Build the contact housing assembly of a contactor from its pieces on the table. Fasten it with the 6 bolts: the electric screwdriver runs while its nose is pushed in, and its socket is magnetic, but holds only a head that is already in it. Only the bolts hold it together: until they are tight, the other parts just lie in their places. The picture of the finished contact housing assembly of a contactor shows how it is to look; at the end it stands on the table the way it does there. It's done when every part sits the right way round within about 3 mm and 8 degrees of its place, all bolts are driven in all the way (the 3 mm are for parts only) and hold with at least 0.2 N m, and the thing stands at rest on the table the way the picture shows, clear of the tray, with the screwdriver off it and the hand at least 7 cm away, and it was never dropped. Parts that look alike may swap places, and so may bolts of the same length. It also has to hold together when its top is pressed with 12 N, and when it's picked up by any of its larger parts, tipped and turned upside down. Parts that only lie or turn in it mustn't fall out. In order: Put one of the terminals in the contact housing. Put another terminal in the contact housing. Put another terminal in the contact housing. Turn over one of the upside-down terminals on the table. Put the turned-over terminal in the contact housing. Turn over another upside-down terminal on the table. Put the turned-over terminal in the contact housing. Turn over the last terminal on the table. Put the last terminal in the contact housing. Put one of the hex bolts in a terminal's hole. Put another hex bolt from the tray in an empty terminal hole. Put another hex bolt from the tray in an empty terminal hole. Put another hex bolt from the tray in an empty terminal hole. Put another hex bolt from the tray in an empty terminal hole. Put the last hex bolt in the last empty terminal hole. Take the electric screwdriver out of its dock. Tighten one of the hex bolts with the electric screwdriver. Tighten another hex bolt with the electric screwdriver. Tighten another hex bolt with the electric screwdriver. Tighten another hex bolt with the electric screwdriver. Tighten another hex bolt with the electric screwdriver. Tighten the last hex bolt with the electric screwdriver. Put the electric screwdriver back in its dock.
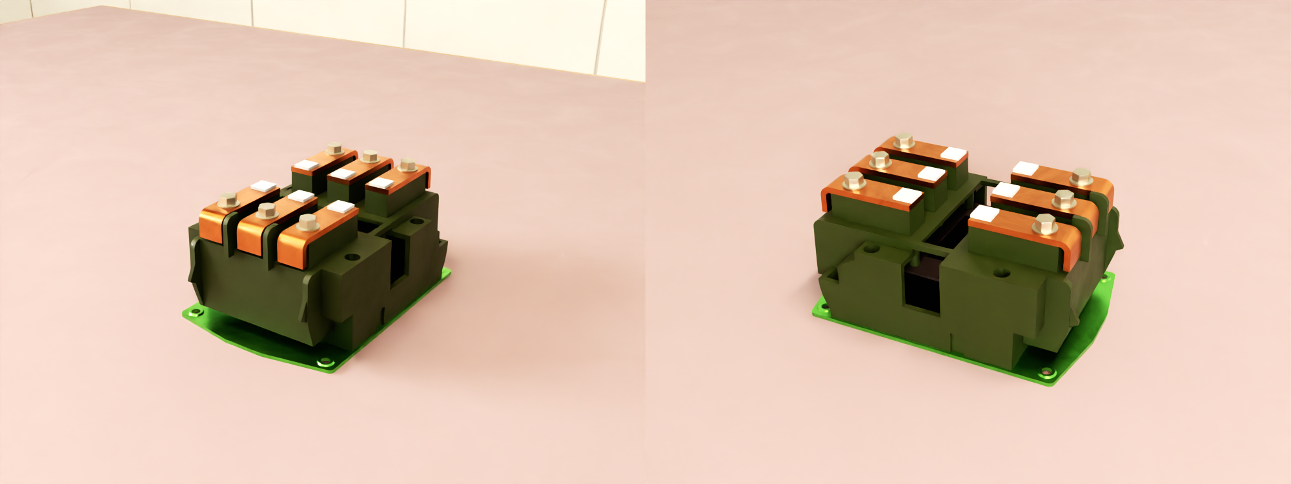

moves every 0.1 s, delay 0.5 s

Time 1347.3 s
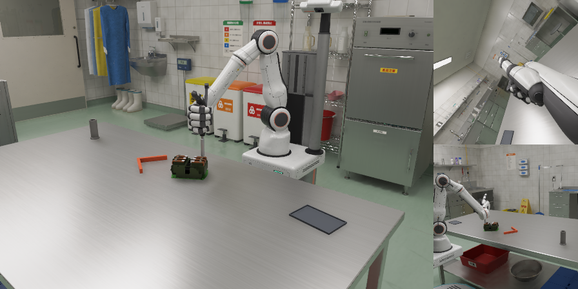C518 R504580582568490427426492433000t594635613i531565600m507565599r483562593l459564591e554521674

R500503501499500498500
hold
hold
R501503500
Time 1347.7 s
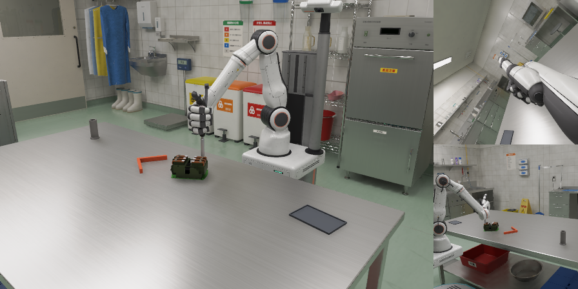C518 R504580582568490427426492433000t594635613i531565600m507565599r483562593l459564591e554521673

hold
hold
hold
R501503500
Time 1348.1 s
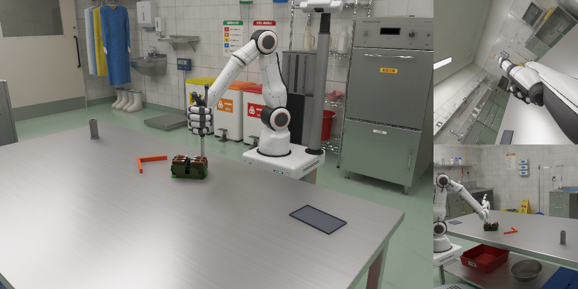C518 R504581582568490427426492433000t594635613i531565600m507565599r483562593l459564591e554521673

hold
R500503501
hold
hold
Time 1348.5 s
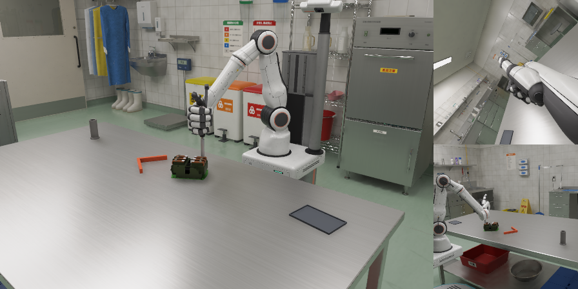C518 R504581582568490427426492433000t594635613i531565600m507565599r483562593l459564591e553521673

R501503500
hold
hold
R501503500
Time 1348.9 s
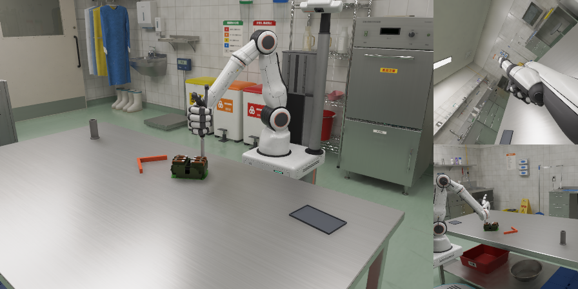C518 R504581582568490427426492433000t594635613i531565600m507565599r483562593l459564591e553521673

R501503500498500498500
hold
R500503500
hold
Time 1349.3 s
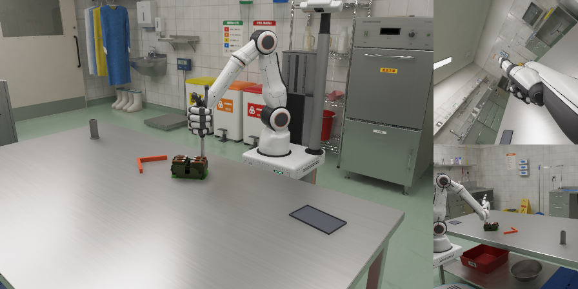C518 R504581582568490427426492433000t594635613i531565600m507565599r483562593l459564591e553522673

hold
hold
R501503500
hold
